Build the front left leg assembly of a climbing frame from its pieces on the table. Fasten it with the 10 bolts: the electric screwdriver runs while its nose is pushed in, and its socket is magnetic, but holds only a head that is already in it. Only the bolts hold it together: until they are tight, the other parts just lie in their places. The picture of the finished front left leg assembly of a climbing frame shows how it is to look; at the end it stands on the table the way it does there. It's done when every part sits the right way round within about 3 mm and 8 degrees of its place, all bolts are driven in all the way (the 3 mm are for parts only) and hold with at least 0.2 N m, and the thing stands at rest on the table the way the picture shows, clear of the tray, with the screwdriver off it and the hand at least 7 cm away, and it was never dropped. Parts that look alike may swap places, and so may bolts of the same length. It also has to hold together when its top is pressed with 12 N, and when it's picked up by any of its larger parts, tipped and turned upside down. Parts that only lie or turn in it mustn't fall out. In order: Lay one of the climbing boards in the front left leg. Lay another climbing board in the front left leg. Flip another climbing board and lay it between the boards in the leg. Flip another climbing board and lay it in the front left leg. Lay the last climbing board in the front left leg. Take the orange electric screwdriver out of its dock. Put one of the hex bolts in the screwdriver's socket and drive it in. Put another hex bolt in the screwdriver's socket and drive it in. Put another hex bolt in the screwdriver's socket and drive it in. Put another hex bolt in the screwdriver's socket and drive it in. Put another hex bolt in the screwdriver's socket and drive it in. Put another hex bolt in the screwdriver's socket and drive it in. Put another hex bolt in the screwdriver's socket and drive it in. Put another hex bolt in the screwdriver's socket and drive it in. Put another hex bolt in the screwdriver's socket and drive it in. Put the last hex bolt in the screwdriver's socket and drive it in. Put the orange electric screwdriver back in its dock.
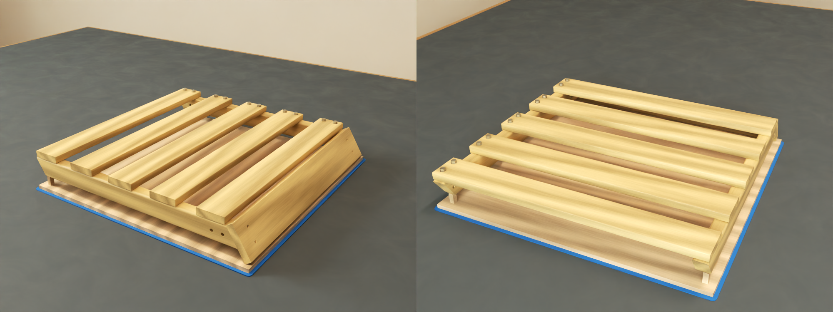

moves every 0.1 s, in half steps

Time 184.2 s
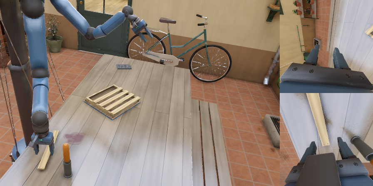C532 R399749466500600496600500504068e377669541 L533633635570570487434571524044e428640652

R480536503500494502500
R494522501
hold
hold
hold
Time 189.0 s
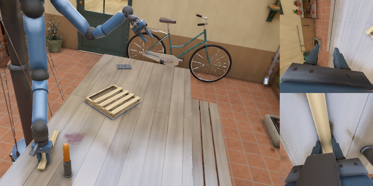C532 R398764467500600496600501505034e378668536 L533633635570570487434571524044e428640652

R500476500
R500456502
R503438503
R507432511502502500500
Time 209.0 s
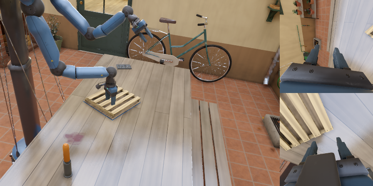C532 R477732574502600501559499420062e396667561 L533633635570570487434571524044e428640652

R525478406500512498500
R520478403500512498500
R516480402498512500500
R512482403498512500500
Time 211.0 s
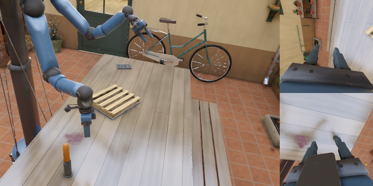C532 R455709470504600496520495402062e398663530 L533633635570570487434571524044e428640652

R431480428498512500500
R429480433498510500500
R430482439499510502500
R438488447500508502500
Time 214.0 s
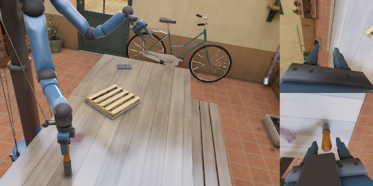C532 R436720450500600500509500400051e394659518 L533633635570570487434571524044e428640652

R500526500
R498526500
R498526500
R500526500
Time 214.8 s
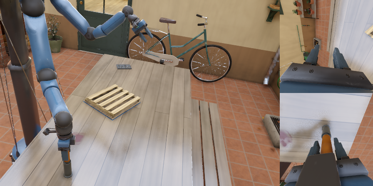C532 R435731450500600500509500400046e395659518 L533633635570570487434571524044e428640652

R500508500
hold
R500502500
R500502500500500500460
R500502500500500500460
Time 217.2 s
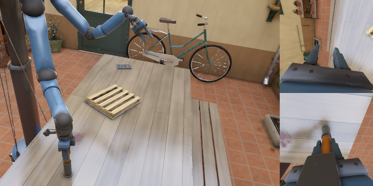C532 R435732450500600500509500400030e395658517 L533633635570570487434571524044e428640652

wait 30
R500494498
R500480498
R500456498
R500428500
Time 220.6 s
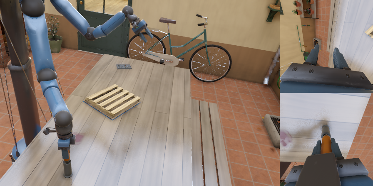C532 R436728449500600500509500400030e394659518 L533633635570570487434571524044e429640652

R499412502500498500500
R497406507498498499500
R496410509495500497500
R494420508493500496500
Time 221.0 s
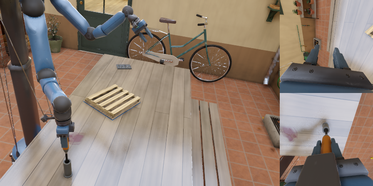C532 R435709450501600498510497401030e393660520 L533633635570570487434571524044e428640652

R494434508495500495500
R497452505
R499470502498500500500
R500486500
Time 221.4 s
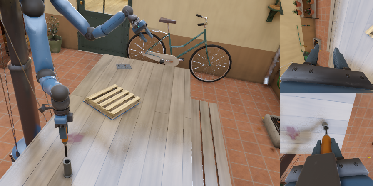C532 R434698451503600495510494401030e392661521 L533633635570570487434571524044e428640652

R500494500
hold
hold
hold
B500503499
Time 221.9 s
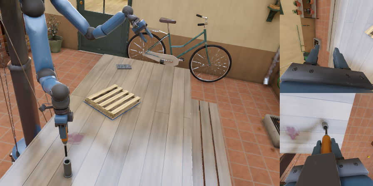C532 R434698451503600494510494401030e393661521 L533633635570570487434571524044e428640652

B501509497
B503517495
B504526493
B505534490
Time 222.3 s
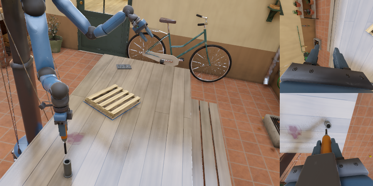C532 R432699456503600495509495401030e392661527 L534633638570570487434571525044e429640658

B506541488
B508547486
B509553484
B509558482
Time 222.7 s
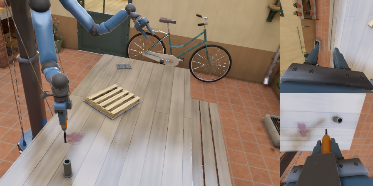C532 R427698477503600494504494400030e390661546 L537633654569570483435571528044e433640675

B509562481
B510564481
B511567480
B512569479
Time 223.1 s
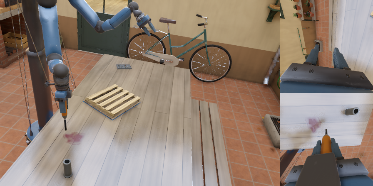C532 R421698498502600494499494400030e388661572 L541633669568570479437571532044e439640698

B512569479
B511568480
B510566481
B510563481
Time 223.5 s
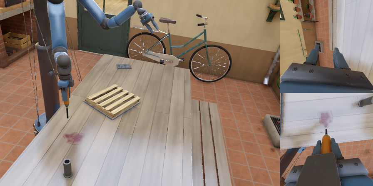C532 R417698527502600494492494401030e388661600 L548633690567570474439571536044e447640723

B510560482
B509555483
B508549485
B506543487
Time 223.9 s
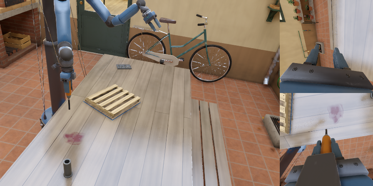C532 R414697548501600494487494401030e390661622 L553633704565570471441571539044e455640742

B505536489
B504528491
B503521494
B502513497
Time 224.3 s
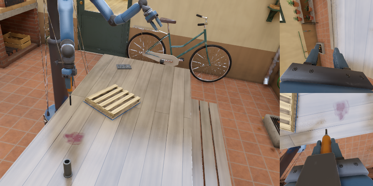C532 R413698558501600494484494401030e391661635 L556633710564570469442571540044e459640752

hold
hold
hold
hold
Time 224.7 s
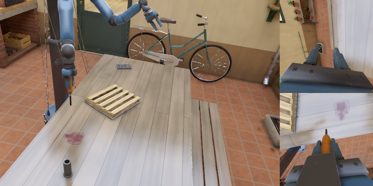C532 R413698557501600494484494401030e391661636 L556633709565570470442571540044e459640753

hold
hold
hold
hold
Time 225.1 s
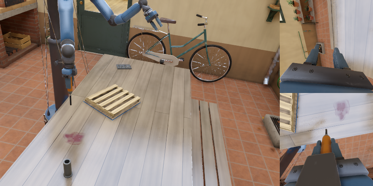C532 R413698558501600494484494401030e391661636 L556633710565570470442571540044e459640753

hold
hold
hold
hold
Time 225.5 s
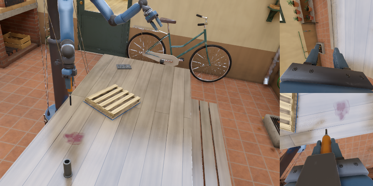C532 R413698558501600494484494401030e391661636 L556633710565570470442571540044e459640753

hold
hold
hold
hold
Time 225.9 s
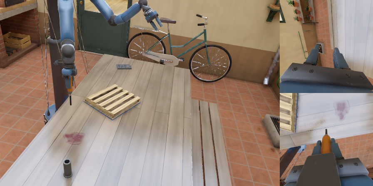C532 R414698558501600494484494401030e391661636 L556633710565570470442571540044e459640753

hold
hold
hold
hold
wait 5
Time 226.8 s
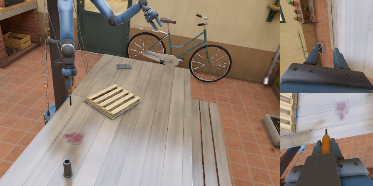C532 R413698558501600494484494401030e391661636 L556633710565570470442571540044e459640753

hold
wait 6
L499500502500500500465
L500510508499496502500
L503530520497492507500
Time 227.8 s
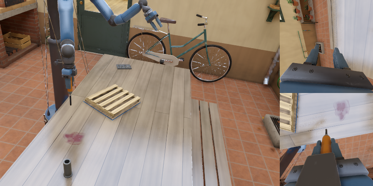C532 R413698558501600494484494401030e391661636 L556634711564571470440570539044e459640753

L502554536497486513500
L500574551496480517500
L495586559494476518500
L492590563494474520500
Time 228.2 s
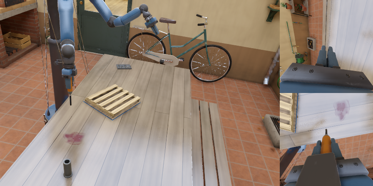C532 R414698558501600494484494401030e391661636 L556649720560577476428564528008e456645758

L489588564494472520500
L486588563494472520500
L481588560494474520500
L477588561496474517500
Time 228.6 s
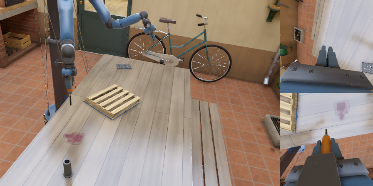C532 R413698558501600494484494401030e391661636 L552671736550585485415552507009e452650764

L473586560496472517500
L469584561496472517500
L465584560496472517500
L463584560496470517500
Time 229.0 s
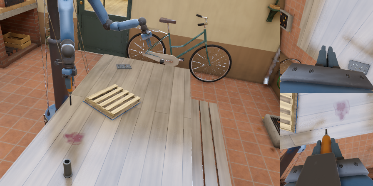C532 R413698558501600494484494401030e391661636 L545690749541591492409540486009e446656769

L461578559496470517500
L454578558498472517500
L450576557498472517500
L447574556498470517500
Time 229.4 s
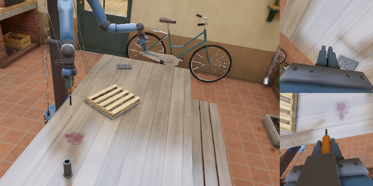C532 R413698558501600494484494401030e391661636 L535708761530595498410527465009e440660774

L445572554498470517500
L441574553498470517500
L438572552500470516500
L436570550500470516500
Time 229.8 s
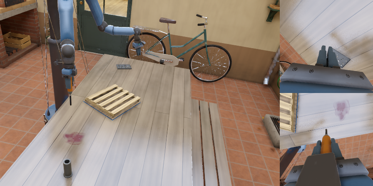C532 R413698558501600494484494401030e391661636 L521724773518598502418516444009e433663777

L432568549500470516500
L426566544500470516500
L424562543502468516500
L421562541502468516500
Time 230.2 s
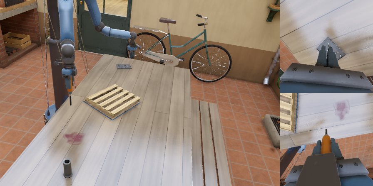C532 R413698558501600494484494401030e391661636 L505738782504600505433506426009e425666780

L419562538502470516500
L418558534502470516500
L421556529501472514500
L428554525503476512500
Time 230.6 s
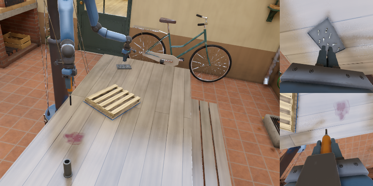C532 R413698558501600494484494401030e391661636 L487751789492600505450500413009e418668782

L448548516502482510500
L475538508
L493524504500498502500
L498510500
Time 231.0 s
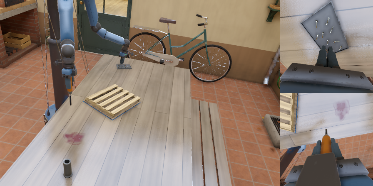C532 R413698558501600494484494401030e391661636 L482758791488599505455499411009e417668782

hold
hold
hold
hold
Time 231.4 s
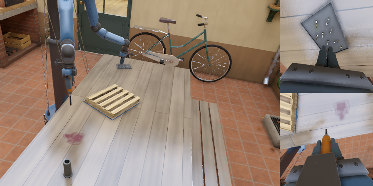C532 R413698558501600494484494401030e391661636 L482758790488599505455499411009e417668782

hold
hold
hold
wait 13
L498506500500496500500
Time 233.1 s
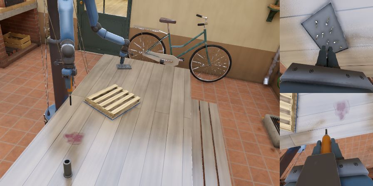C532 R413698558501600494484494401030e391661636 L482759790488599505455499410009e417668782

L498518499500490500500
L498526499500490500500
L500526498
L500520498
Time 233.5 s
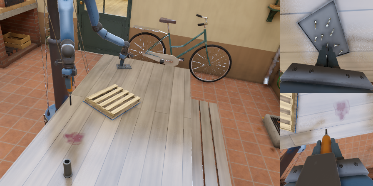C532 R413698558501600494484494401030e391661636 L482764790488599505460499408009e419668782

L500514500
L500508502
L499504502
L498502500
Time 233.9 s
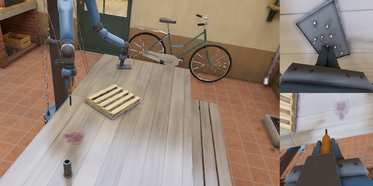C532 R413698558501600494484494401030e391661636 L482765790488599505460500408009e421667783

hold
L498502500500500500492
hold
hold
hold
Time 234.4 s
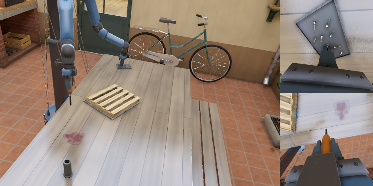C532 R413698558501600494484494401030e391661636 L482765790488599505460500408001e420667782

hold
hold
hold
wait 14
R502498501 L500500502
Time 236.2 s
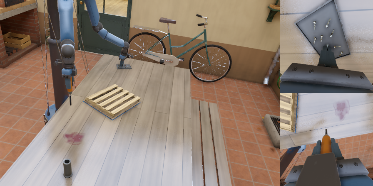C532 R413698558501600494484494401030e391661636 L482765790488599505460500408002e420667782

R515502511501500498500 L500484502
R534506521503498495500 L502464500
R555512534504498493500 L502454491498504499500
R573518546508498490500 L503456479494510499500
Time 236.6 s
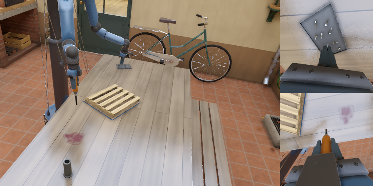C532 R423700563506600497485498401030e393661638 L482758789489599504458499409002e417668782

R579520557510498489500 L507472453487524497500
R581520563510498489500 L513494427478536495500
R578520568512498489500 L513504407474544494500
R572522571514498489500 L510506397473548490500
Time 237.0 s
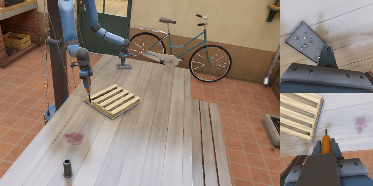C532 R440705578513599505487507401030e396663643 L485756772492599491434488426002e416668780

R569520572514498490500 L504504394471548488500
R564518577515498492500 L497502394471548488500
R561514582515498492500 L493500395471546488500
R559514585515498492500 L489496394471546488500
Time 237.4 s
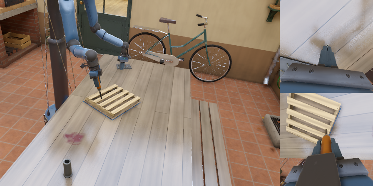C532 R454710595519597516489518402030e397665649 L484757749494596473412483457002e416668778

R556514589517498494500 L487494392472546486500
R550514591517498494500 L483492393472544484500
R545514594518498496500 L477490394472542484500
R542512597518498498500 L473488395472542484500
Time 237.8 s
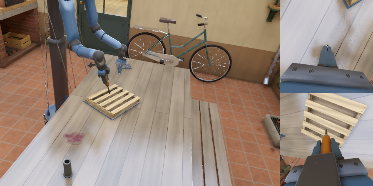C532 R464713613521594527491529405030e397667656 L481756728493591459402487487002e416668775

R536512598518498498500 L473486406472538484500
R530510600520498499500 L475486420474532486500
R522508600521500501500 L480490441481524490500
R518506601521500501500 L486492460488516493500
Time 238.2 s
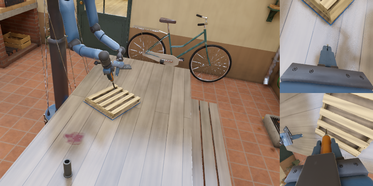C532 R471716637520589541491544410030e396668662 L476753709490583445401498515002e416668772

R514506603521498503500 L493494479493508496500
R508506605520498506500
R500504605520498508500 L498500500
R494502604522498507500
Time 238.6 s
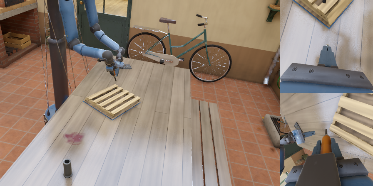C532 R473717660515582555490556418030e394669667 L475753708490582443401500517002e416668772

R492502594520498508500
R489504583516498508500
R492508562512498505500
R495510540507500503500
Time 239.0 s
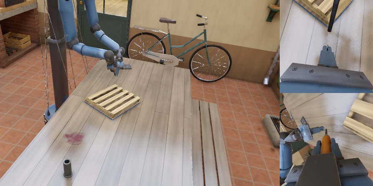C532 R471719677511577563489564424030e390670670 L475753708490582443401500517002e416668772

R498506519504500501500
hold
hold
hold
hold
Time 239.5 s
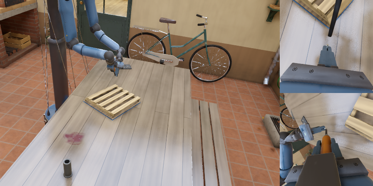C532 R471720678510576564488565425030e390670671 L475753708490582443401500517002e416668772

hold
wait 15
R500500508
R503502520
R504506524
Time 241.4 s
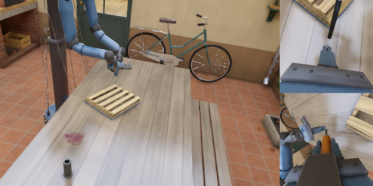C532 R471720680510576564488565425030e390670671 L475753708490582443401500517002e416668772

R502510518
R500510510
R501506506 L500498500
R501502504
